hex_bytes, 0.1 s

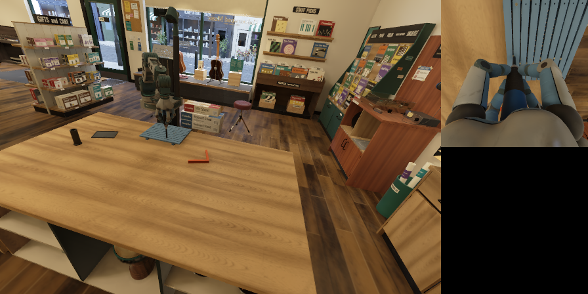R -322 528 1173, -1 100 2, 85 0 53, 25, tips 0 -23 156, 23 0 155, 0 22 156, -22 0 156. Base. Camera 695, 5 51 86, 99 -10 0

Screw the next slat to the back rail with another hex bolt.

7F67F380D800800800EF3800800800800800800800800800800800800800800800
